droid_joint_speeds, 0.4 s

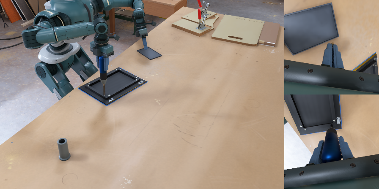R joints 119 58 -105 104 -73 96 -36, 436 -289 197, 0 -1 -100, 99 -17 0, 35. L joints 60 69 -63 133 -112 77 99, 400 227 66, 35 -17 -92, 54 -77 35, 2. Torso joints 270. Base. Camera 1247 -1395 991, -39 72 -58, 88 48 2

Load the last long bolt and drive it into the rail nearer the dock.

[-0.02, 0.01, -0.01, 0.01, -0.02, -0.02, 0.00, 1.00, -0.07, 0.00, 0.01, -0.06, -0.16, -0.49, -0.55, 1.00, 0.007, 0.000, 0.000, 0.000]
